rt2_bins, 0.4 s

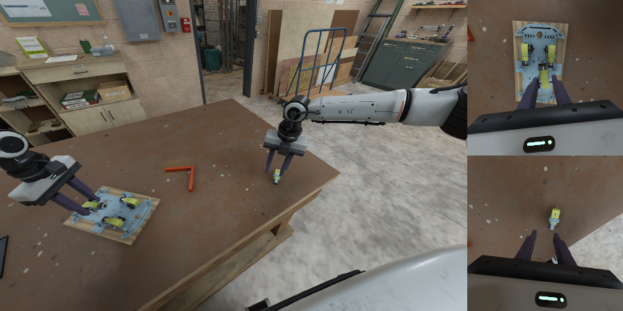R 482 -301 90, 3 6 -100, -57 -82 -6, 44. L 538 337 85, 0 -9 -100, -94 34 -3, 36. Base. Head -18 43. Camera 149 -26 546, 70 -23 -68, -31 -95 0

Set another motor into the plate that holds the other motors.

0 129 113 104 118 133 122 167 133 151 103 141 128 93 254 128 128 128 128 128
